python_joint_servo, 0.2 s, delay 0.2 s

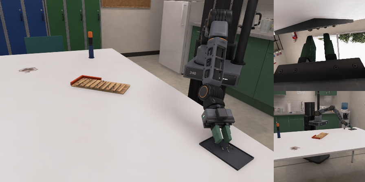R joints -13 63 82 145 29 22, 701 203 41, 74 45 -49, -52 85 0, 21. Torso joints 480. Base. Camera 1357 215 469, -80 -43 -41, -49 87 3
arm.servo_j([-0.230, 1.108, 1.436, 2.538, 0.504, 0.375])
arm.gripper.move(0.021)
torso.move(0.480)
base.move(0.000, 0.000, 0.000)

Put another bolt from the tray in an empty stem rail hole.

arm.servo_j([-0.255, 1.120, 1.441, 2.705, 0.495, 0.269])
arm.gripper.move(0.013)
